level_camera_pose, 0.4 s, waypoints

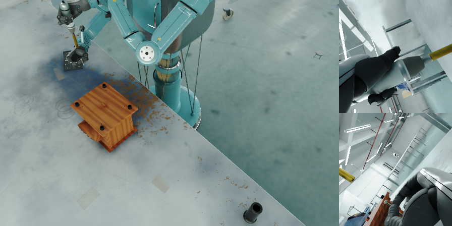R -372 880 920, 67 -19 -72, -73 2 -68, 0, tips 19 40 106, 19 53 107, 7 43 68. L -389 663 876, -32 34 -88, 95 10 -31, 0, tips 65 -96 79, 21 -34 78, 5 -33 68. Base. Camera 1042, 1 80 59, 100 -1 0
R407720480567481428427502432000t500500500i500500500m500500500 L403666469468534412595510469000t500500500i500500500m500500500 B500500500

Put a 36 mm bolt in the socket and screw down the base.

R407719480567481428427502431000t499502499i500498499 L403665469468535412595510469000i500500494m500497494
